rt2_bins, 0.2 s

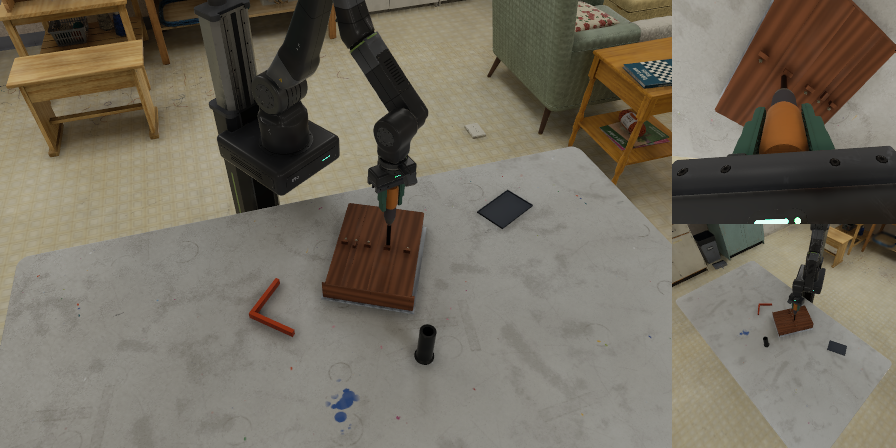R 503 -40 227, 0 0 -100, -32 -95 0, 37. Base. Camera 1118 -838 1172, -50 49 -71, 72 69 -3

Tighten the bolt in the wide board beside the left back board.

0 128 128 127 128 128 128 255 128 128 128
